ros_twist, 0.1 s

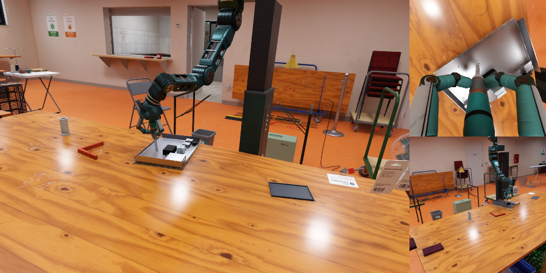R 234 458 115, 7 -27 -96, -77 -63 12, 24, tips 0 -20 136, 18 10 136, -17 10 136. Base. Camera -408 1351 494, 38 -86 -34, -91 -42 5

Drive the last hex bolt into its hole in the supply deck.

twist: {linear: {x: 0.004, y: -0.008, z: -0.002}, angular: {x: 0.00, y: 0.00, z: 0.00}}
gripper: {position: 0.009}
thumb: {thumb_x: 0.000, thumb_y: 0.000, thumb_z: 0.000}
index: {index_x: 0.000, index_y: 0.000, index_z: 0.000}
middle: {middle_x: 0.010, middle_y: 0.000, middle_z: 0.000}
cmd_vel: {linear: {x: 0.000, y: 0.000}, angular: {z: 0.00}}
